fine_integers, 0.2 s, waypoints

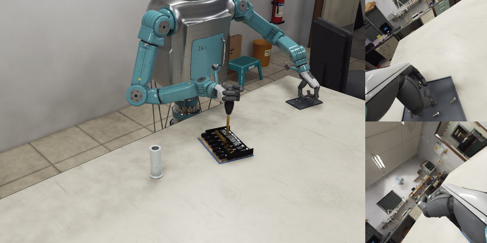R 510 -162 207, 86 50 9, 50 -87 6, 0, tips 36 63 103, 19 34 72, 6 33 71. L 490 315 20, -2 -18 -98, -98 -19 6, 3, tips 17 -34 106, 18 -60 108, 6 -44 74. Base. Camera 1350 -1232 823, -65 58 -48, 67 75 0
50987,-16216,20672,-18388,-5524,-20361,0,3613,6294,10251,1950,3409,7208,553,3323,7119,48957,31501,1980,23004,-18963,1476,279,1733,-3402,10613,1814,-6008,10801,616,-4353,7429,0,0,0

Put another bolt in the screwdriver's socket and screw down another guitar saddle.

50854,-16365,21072,-18334,-5456,-20445,0,3433,6589,10145,2161,4440,5543,453,4423,5720,48995,31595,1876,23004,-18962,1471,233,1726,-3410,10612,1875,-5881,10701,611,-4368,7457,-11,-49,-1
